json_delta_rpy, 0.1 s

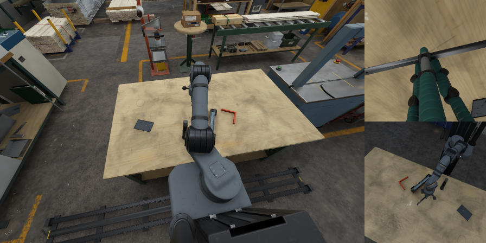R 664 -68 119, 0 -3 -100, -99 -16 1, 22. Base. Camera 10 156 886, 55 -10 -83, -18 -98 0

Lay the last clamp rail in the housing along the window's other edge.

{"arm": {"position": {"x": -17.0, "y": -15.0, "z": -0.1}, "rotation": {"roll": 0.1, "pitch": -0.1, "yaw": -0.1}, "grip": 0.15}}
